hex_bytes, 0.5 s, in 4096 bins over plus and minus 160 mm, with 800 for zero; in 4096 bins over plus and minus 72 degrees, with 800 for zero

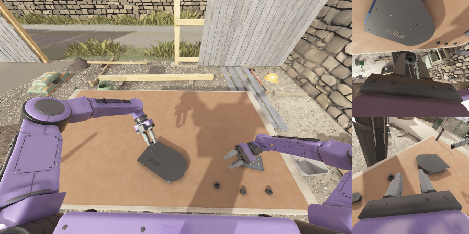R 275 633 219, -86 35 -36, -50 -47 73, 44. L -132 602 321, 39 70 -59, 91 -37 17, 27. Base. Camera 772, 0 77 64, 100 0 0

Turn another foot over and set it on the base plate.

89652B7B1A7E69A65D896739470965A24978A80CDE800800800
